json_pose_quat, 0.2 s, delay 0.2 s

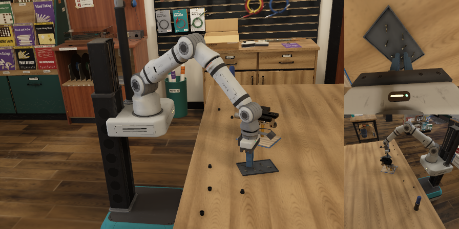R 575 -366 25, 1 0 -100, -34 -94 0, 11. Base. Camera 529 -1617 758, -19 91 -38, 98 18 -7
{"arm": {"position": [0.575, -0.366, 0.025], "rotation": [0.001, -0.985, 0.170, -0.003], "gripper": 0.011}, "base": [0.000, 0.000, 0.000]}

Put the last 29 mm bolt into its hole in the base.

{"arm": {"position": [0.575, -0.366, 0.022]}}
